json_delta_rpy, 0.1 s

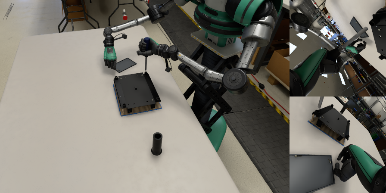R 496 -313 23, 2 5 -100, 31 95 6, 2, tips 18 35 106, 18 60 108, 7 44 74, -10 40 66, -22 39 59. L 423 -159 216, 90 -44 -6, 44 89 13, 0, tips 35 -64 102, 20 -38 67, 5 -37 67, -9 -33 63, -22 -32 60. Base. Camera 865 750 819, -36 -64 -68, -88 48 1

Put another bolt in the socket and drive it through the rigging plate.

{"right": {"grip": 0.01}, "left": {"position": {"x": 0.3, "y": 0.4, "z": 1.2}}}
